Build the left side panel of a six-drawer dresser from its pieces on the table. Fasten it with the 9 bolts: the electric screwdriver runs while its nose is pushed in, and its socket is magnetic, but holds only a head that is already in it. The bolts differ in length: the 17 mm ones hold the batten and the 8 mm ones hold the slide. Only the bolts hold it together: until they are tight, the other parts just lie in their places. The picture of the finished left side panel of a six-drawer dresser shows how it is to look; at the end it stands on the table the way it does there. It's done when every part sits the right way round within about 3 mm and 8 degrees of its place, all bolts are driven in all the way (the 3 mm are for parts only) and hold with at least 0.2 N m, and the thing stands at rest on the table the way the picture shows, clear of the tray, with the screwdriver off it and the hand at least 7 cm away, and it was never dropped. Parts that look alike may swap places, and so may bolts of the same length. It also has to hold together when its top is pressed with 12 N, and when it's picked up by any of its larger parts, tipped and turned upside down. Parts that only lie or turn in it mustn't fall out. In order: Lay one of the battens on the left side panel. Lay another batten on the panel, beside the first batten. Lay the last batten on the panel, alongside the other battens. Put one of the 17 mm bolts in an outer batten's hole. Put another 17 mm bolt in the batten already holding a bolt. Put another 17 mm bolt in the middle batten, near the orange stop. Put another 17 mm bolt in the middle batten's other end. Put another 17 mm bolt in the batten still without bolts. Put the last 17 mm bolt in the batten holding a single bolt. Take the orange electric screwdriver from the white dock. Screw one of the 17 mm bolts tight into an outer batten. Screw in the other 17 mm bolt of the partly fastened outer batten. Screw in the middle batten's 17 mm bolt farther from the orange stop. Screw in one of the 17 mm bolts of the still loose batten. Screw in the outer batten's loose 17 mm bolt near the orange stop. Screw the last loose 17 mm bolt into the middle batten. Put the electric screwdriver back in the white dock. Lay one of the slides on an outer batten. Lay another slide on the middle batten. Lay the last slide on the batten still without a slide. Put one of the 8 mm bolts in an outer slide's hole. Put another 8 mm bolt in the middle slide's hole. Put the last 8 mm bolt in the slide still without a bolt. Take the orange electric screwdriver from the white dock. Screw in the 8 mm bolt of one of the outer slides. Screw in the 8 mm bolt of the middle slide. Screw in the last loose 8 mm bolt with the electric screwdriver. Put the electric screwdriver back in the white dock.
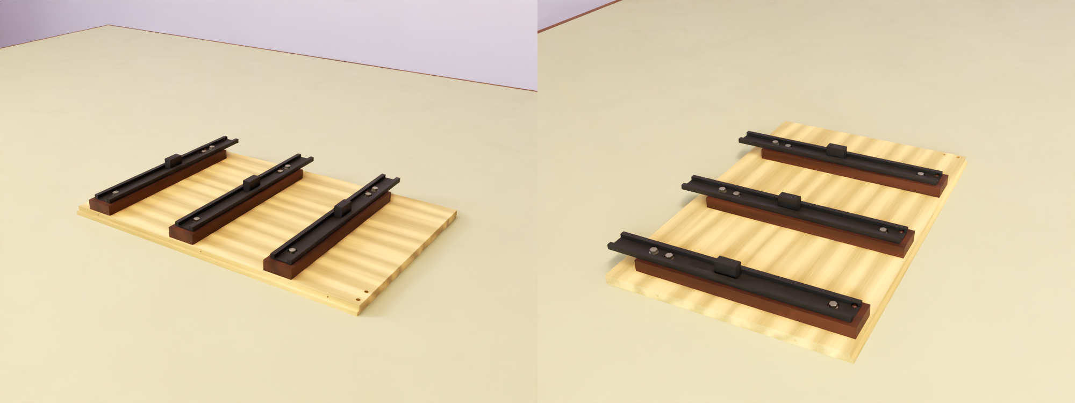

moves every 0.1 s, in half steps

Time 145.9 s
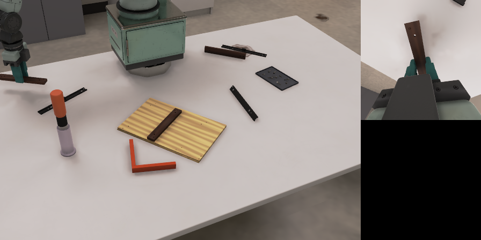C539 R362709562500600500480500402026e390579591

R601484472500550500500
R602486469502550499500
R602488469502550499500
R601490472500550500500
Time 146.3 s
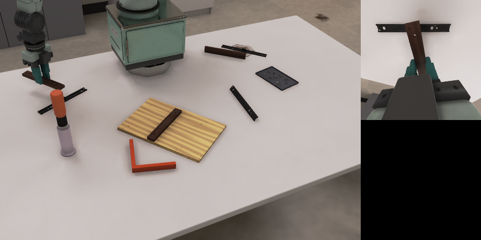C539 R384706556500600500446500416026e402570576

R604492470499552498500
R605494467499550498500
R605496462500550500500
R597498460500550500500
